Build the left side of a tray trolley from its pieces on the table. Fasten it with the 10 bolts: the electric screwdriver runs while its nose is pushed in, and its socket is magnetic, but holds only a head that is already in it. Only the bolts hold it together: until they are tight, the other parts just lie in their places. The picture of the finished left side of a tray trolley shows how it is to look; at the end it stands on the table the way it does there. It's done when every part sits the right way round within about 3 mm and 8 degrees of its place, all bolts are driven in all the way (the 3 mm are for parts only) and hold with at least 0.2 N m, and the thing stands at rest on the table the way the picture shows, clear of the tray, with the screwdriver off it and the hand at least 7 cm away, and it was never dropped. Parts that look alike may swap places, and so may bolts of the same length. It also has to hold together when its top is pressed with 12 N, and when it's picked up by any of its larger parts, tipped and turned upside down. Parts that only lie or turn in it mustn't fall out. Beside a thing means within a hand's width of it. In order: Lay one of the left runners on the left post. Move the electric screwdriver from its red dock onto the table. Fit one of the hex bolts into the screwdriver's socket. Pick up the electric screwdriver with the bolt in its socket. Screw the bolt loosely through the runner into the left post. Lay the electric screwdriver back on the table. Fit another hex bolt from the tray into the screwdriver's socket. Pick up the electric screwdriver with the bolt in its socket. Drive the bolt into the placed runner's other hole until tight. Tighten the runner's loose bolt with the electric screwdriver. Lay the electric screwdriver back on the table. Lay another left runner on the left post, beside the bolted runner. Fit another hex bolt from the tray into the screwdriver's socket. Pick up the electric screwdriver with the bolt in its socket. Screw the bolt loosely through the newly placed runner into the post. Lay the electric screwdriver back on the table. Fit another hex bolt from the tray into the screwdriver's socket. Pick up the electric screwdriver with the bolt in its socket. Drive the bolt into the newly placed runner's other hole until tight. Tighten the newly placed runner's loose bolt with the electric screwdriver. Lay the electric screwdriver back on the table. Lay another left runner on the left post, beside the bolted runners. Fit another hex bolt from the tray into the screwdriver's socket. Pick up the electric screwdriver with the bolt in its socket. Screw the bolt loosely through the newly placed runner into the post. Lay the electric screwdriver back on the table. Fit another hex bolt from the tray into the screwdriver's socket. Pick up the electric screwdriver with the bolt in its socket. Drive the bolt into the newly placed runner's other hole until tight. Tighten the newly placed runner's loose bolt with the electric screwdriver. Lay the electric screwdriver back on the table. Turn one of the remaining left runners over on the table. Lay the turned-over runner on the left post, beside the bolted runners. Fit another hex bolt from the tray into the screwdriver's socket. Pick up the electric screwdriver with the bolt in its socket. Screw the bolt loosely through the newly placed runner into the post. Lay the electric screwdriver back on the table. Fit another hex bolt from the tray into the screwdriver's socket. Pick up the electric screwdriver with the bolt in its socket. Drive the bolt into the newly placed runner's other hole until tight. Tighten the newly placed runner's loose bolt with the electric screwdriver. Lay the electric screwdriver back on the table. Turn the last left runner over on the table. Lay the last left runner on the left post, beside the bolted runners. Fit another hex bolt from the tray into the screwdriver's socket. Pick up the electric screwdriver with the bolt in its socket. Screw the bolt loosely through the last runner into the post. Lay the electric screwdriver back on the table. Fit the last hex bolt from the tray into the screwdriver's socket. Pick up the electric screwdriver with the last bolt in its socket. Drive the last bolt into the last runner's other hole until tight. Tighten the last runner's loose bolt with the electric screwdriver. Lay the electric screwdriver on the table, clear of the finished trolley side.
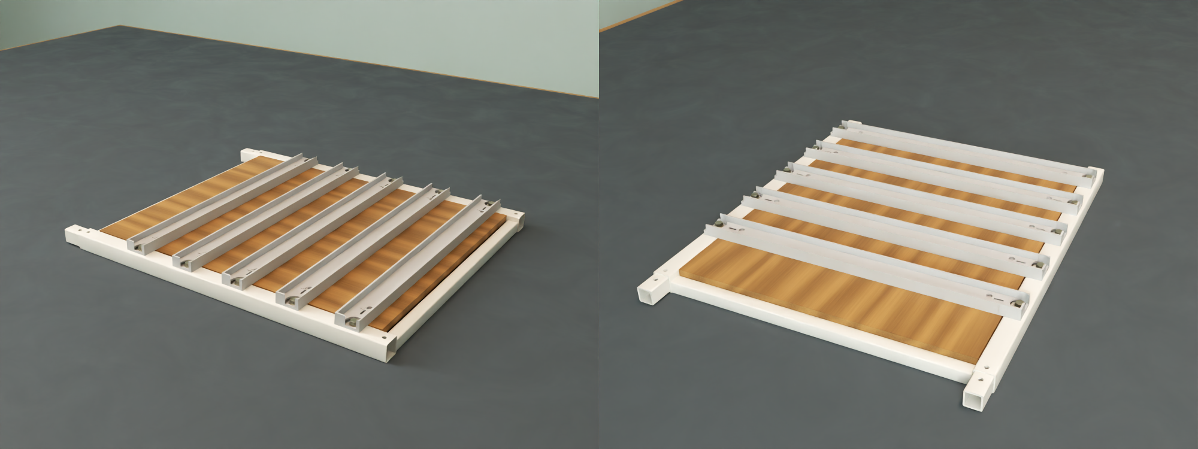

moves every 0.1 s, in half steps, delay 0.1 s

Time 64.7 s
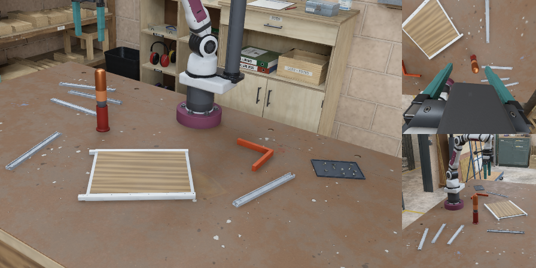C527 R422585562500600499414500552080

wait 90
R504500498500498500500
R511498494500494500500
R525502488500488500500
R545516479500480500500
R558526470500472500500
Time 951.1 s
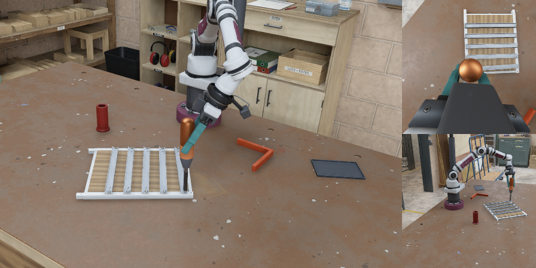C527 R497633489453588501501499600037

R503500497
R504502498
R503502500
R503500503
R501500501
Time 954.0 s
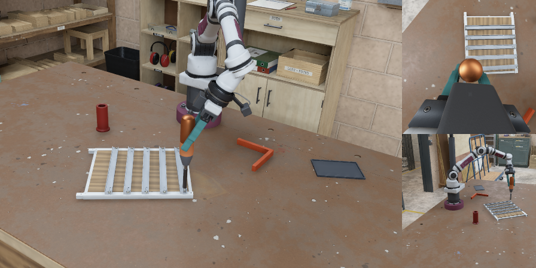C527 R497630489452588501501500600037

hold
hold
hold
hold
hold
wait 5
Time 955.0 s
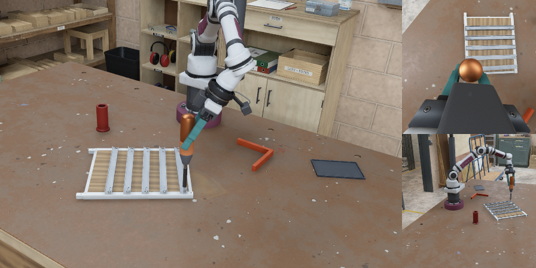C527 R497630489452588501501500600037

hold
hold
hold
hold
hold
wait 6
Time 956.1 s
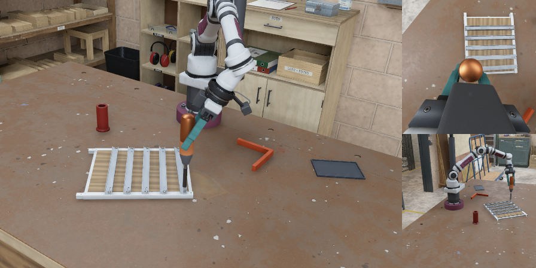C527 R497630489452588501501500600037

R501502501
R503506500
R503506500
R503504500
R501502501
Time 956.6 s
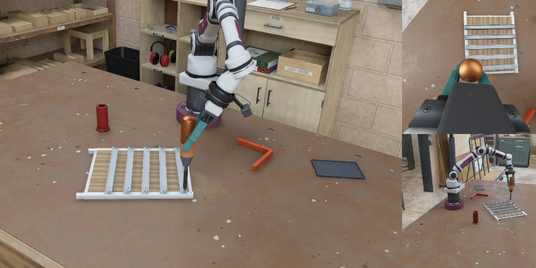C527 R497631489452588501501500600037

R500502500
R500502500
R500502500
hold
R500500500
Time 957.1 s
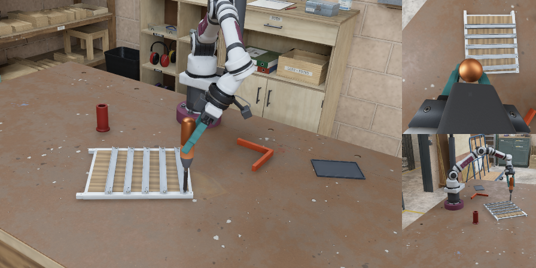C527 R497632489452588501501500600037

R500502500
hold
R500498500
hold
hold
hold
